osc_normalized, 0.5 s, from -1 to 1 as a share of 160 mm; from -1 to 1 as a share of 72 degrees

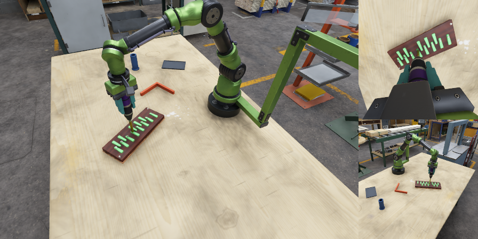R 474 8 934, 0 -1 -100, -94 -33 0, 37. Camera 520 583 1430, -29 -63 -72, -91 41 1

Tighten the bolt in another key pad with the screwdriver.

[0.034, 0.013, 0.149, -0.001, 0.000, 0.128, 0.43]
